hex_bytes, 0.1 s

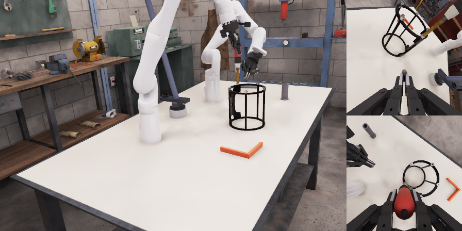R 302 221 1506, 28 96 2, 6 0 -100, 31. L 391 393 1682, -41 61 -68, -83 -56 0, 4. Camera 588, -3 34 94, 100 8 0

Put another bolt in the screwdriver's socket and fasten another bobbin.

800800800800800800FC18CD8298967748CD973FFF
